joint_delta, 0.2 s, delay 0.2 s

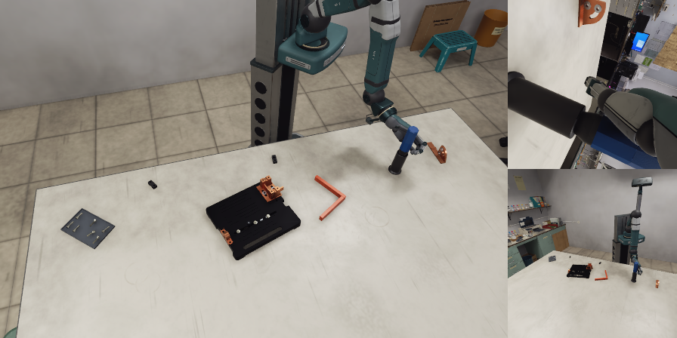R joints 24 46 125 -61 -74, 571 -253 116, 40 -80 -44, 89 45 0, 0, tips 65 95 80, 23 80 105, 4 84 111. Torso joints 636. Base. Camera 612 -1255 1047, -36 54 -76, 83 56 0

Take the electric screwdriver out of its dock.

R513503490507500500t501500500i500500500m500500500 B500500500
